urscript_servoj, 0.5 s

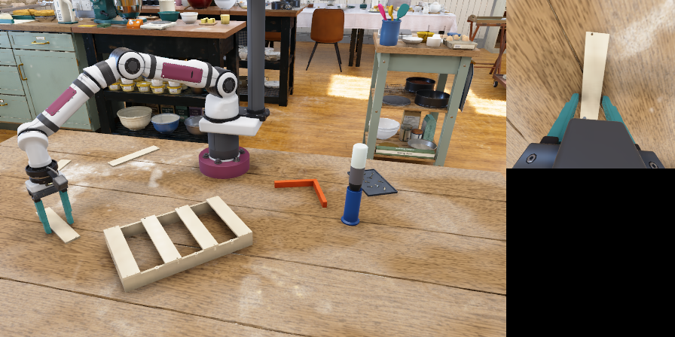R joints 37 65 59 -18 66 65, 428 -319 775, 0 1 -100, -86 50 0, 46. Camera 1113 360 1376, -86 -20 -47, -23 97 0
servoj([0.6436, 1.1326, 1.0299, -0.3098, 1.1476, 1.1362])
rq_move(109)

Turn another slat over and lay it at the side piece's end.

servoj([0.6815, 1.1463, 1.0076, -0.3199, 1.1568, 1.0991])
